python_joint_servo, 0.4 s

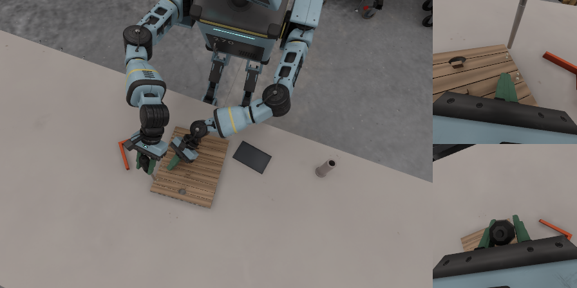R joints 130 12 -98 51 -106 69 -127, 773 -146 966, 54 -10 -84, -18 -98 0, 34. L joints 113 1 -110 66 30 -35 -102, 691 -106 794, 71 -40 -57, -50 -87 0, 0. Torso joints 352. Base. Camera 1010 138 1811, -42 -8 -90, -28 96 5
right.servo_j([2.264, 0.212, -1.706, 0.890, -1.842, 1.209, -2.216])
right.gripper.move(0.034)
left.servo_j([1.966, 0.017, -1.917, 1.160, 0.532, -0.610, -1.789])
left.gripper.move(0.000)
torso.move(0.352)
base.move(0.000, 0.000, 0.000)

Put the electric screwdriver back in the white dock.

right.servo_j([2.265, 0.213, -1.706, 0.892, -1.843, 1.210, -2.214])
right.gripper.move(0.000)
left.servo_j([1.964, 0.015, -1.920, 1.155, 0.540, -0.609, -1.793])
